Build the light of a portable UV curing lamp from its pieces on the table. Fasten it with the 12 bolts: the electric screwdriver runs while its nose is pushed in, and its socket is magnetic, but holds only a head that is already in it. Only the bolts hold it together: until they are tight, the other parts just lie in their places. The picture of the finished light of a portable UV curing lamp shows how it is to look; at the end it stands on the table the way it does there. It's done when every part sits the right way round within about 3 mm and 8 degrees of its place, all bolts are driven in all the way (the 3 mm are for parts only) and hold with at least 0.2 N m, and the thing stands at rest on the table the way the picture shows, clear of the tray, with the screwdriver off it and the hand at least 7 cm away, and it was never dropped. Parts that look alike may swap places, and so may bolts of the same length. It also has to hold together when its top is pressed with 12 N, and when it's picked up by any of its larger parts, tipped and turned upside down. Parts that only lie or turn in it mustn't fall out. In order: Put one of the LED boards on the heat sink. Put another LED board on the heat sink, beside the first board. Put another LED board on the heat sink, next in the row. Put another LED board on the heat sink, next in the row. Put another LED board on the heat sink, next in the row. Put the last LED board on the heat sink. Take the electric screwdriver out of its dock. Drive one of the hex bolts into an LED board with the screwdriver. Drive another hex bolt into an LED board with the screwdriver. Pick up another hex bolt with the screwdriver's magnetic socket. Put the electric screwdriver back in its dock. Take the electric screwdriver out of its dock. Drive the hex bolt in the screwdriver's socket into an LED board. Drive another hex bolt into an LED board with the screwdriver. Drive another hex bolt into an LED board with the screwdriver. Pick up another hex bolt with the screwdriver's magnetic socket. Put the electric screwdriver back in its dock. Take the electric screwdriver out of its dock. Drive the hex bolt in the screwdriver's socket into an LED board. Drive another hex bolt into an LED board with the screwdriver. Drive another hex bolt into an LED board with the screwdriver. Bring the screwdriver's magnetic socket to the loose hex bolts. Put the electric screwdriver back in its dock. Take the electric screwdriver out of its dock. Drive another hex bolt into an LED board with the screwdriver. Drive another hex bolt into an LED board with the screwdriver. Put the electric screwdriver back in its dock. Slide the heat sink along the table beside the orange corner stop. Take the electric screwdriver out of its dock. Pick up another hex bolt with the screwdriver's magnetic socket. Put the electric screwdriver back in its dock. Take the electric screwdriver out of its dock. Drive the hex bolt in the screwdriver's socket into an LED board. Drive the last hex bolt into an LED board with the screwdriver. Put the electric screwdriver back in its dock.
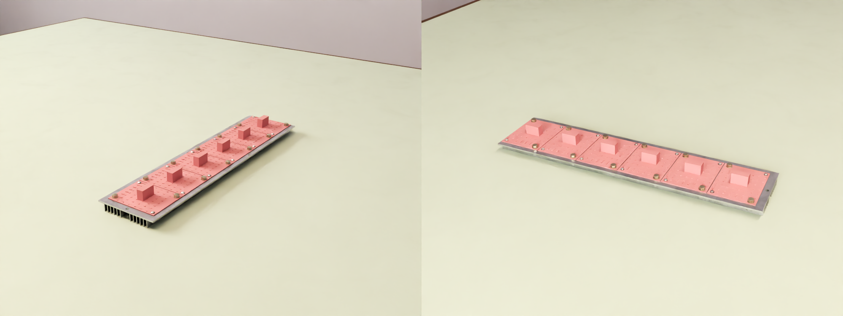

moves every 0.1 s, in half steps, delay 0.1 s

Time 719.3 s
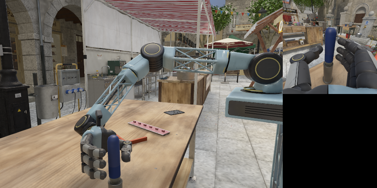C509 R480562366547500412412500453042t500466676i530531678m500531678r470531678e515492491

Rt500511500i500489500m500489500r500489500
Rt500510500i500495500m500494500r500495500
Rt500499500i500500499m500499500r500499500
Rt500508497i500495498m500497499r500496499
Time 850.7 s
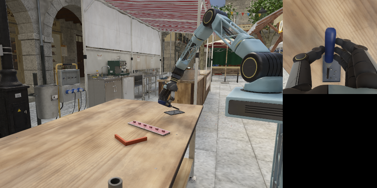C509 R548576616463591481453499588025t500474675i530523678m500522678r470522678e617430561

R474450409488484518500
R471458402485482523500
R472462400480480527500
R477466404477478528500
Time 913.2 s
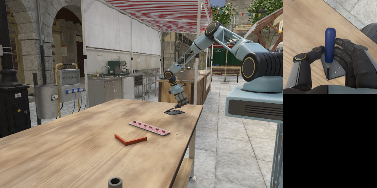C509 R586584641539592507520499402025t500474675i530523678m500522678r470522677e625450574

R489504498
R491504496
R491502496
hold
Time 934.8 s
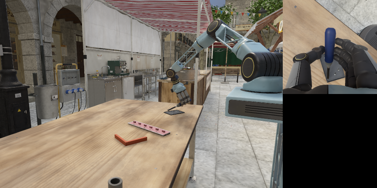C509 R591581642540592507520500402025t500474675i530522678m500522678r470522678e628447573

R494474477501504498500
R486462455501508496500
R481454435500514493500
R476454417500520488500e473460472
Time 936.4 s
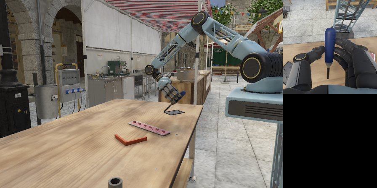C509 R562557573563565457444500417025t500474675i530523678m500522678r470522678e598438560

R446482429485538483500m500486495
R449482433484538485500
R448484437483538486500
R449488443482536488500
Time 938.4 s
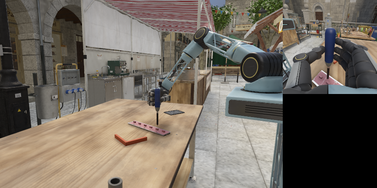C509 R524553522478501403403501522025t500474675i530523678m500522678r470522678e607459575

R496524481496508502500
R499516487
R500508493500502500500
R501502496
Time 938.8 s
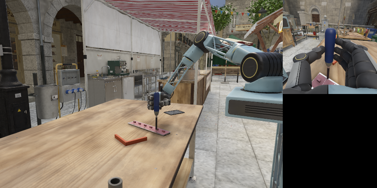C509 R523557518473498404404500527025t500474675i530523678m500522678r470522678e608464577

hold
hold
hold
hold
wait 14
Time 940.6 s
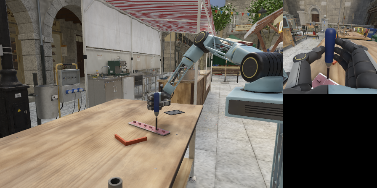C509 R523557518473498404404500527025t500474675i530523678m500522678r470522678e608464577

hold
hold
hold
hold
hold
hold
hold
hold
hold
hold
hold
hold
hold
Ri500486495
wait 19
Rr500485494
hold
hold
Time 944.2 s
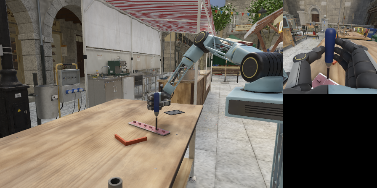C509 R523557518473498404404500527025t500474675i530523678m500522678r470522678e608464577

Rt500524491
hold
hold
Rm500487496
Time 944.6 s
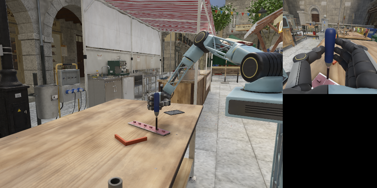C509 R523557518473498404404500527025t500474675i530522678m500522677r470522677e608464577

Rt500525490r500486495
hold
hold
hold
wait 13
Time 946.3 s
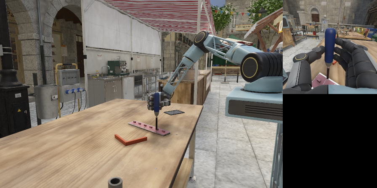C509 R523557518473498404404500527025t500474675i530522678m500522677r470522677e608464577

hold
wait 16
R500500500
R500502500
R500504500
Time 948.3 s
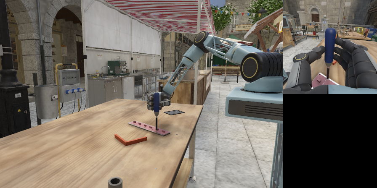C509 R523558518473498404404500527025t500474675i530522678m500522677r470522677e608464577

R500504500
R500504500
R500504500
R501506498
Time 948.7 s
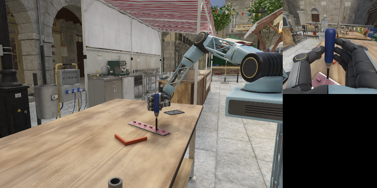C509 R523559518473498404404500527025t500474675i530522678m500522677r470522677e608465577

R501504498
R500498500
hold
hold
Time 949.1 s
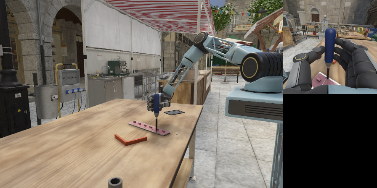C509 R523559518473498404404500527025t500474675i530522678m500522677r470522677e608466578

hold
hold
hold
hold
hold
hold
hold
hold
hold
hold
hold
hold
hold
hold
Rr500487496
hold
hold
Rr500486495
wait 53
R501496498
R499494497
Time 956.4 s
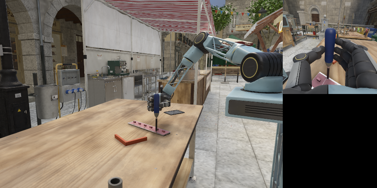C509 R523559518473498404404500527025t500474675i530522678m500522678r470522678e608466577

hold
R499500497
R500504500
R500504500
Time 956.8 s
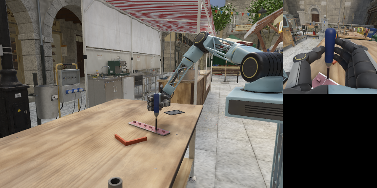C509 R522558517473498404404500527025t500474675i530522678m500522678r470522678e608465577

R502504501
R500498500
R500498500
hold
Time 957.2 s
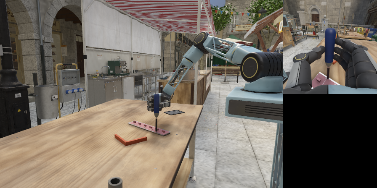C509 R523559518473498404404500527025t500474675i530522678m500522678r470522678e607466578

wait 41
Ri500487496
hold
hold
hold
hold
hold
hold
hold
hold
hold
hold
hold
hold
Rr500487496
R500496500
R502494501
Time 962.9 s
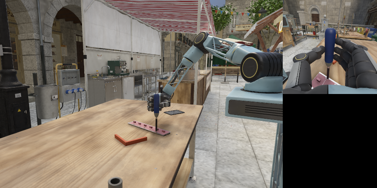C509 R522559518473498404404500527025t500474675i530522678m500522678r470522678e608466577

Rt500526489
hold
R501502498
R501506498r500486495
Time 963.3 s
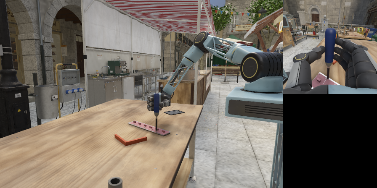C509 R523558518473498404404500527025t500474675i530523678m500523678r470522678e608465577

R502506501t500525490i500486495
R500498500
R500498500
hold
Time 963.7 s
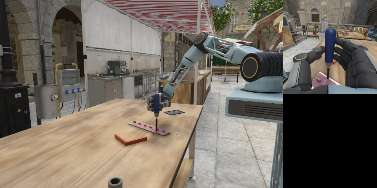C509 R523559518473498404404500527025t500474675i530523678m500523678r470522678e608466578

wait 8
R500500500
hold
hold
hold
hold
R498500499
hold
R501500498
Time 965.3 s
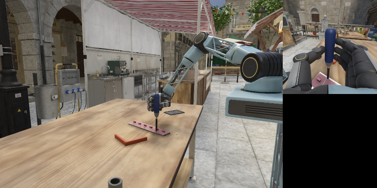C509 R523559518473498404404500527025t500474675i530523678m500523678r470522678e608466578

R503500499
hold
R502500501
R502500501
hold
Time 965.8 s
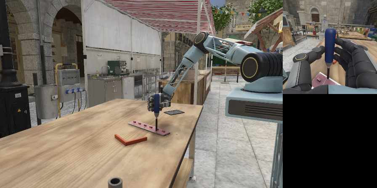C509 R523559518473498404404500527025t500474675i530523678m500523678r470522678e608466578

R501500503
R499500502
hold
R497500501
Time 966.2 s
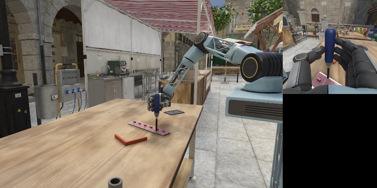C509 R523559518473498404404500527025t500474675i530523678m500523678r470522678e608466578

R497500501
R498500499
R499500497
R499500497
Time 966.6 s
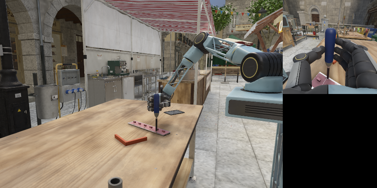C509 R523559518473498404404500527025t500474675i530523678m500523678r470522678e608466578

R499498497
R501500498
R504500498
hold
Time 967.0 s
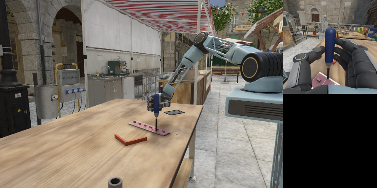C509 R523559517473498404404500527025t500474675i530523678m500523678r470522678e608466578

R503500499
R502500501
R502498504
R501500503
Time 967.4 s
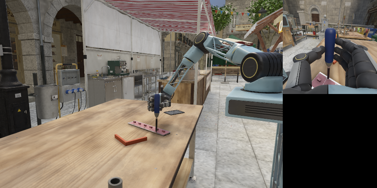C509 R523559518473498404404500527025t500474675i530522678m500523678r470523678e608466578

R497500501
hold
R498498499
hold
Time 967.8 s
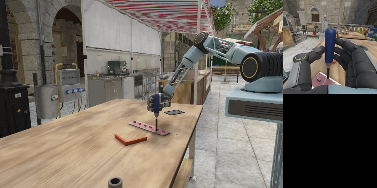C509 R523559518473498404404500527025t500474675i530523678m500523678r470523678e608466578

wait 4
Re560544525
hold
hold
hold
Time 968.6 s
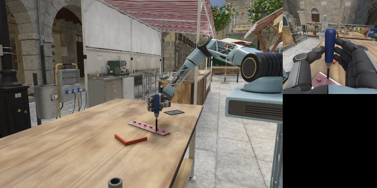C509 R523559518473498404404500527025t500474675i530523678m500523678r470522678e615472581

hold
hold
hold
hold
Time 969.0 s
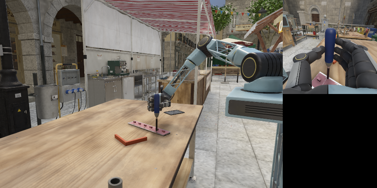C509 R523559518473498404404500527025t500474675i530523678m500523678r470522678e615471581

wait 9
Rm500486495
hold
hold
hold
hold
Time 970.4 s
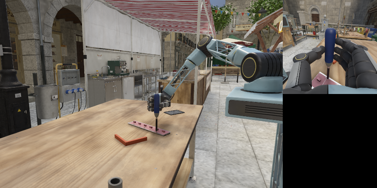C509 R523559518473498404404500527025t500474675i530523678m500522678r470522678e615471581

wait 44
R500496500
R500494500
R502492501
R501490503
R499488504
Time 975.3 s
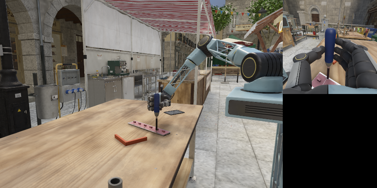C509 R523558518473498404404500527025t500474675i530523678m500522678r470522678e616471581

R501490503
R503496502
hold
R500502500
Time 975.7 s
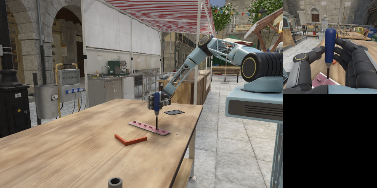C509 R523557519473498404404500527025t500474675i530523678m500522678r470522678e616469580

R498504499
R498506499
R500506500
hold
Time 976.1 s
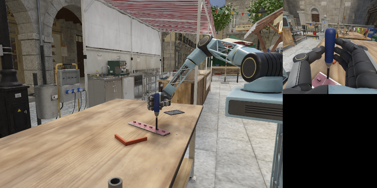C509 R523558519473498404404500527025t500474675i530523678m500522678r470522678e616470581

R502502501
hold
hold
R500500500
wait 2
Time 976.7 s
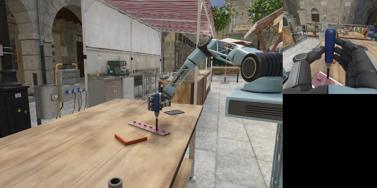C509 R523559519473498404404500527025t500474675i530523678m500522678r470522678e616471581

hold
hold
hold
hold
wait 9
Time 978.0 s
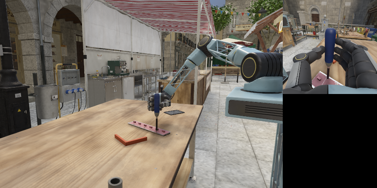C509 R523559519473498404404500527025t500474675i530523678m500522678r470522678e616471581

hold
hold
hold
hold
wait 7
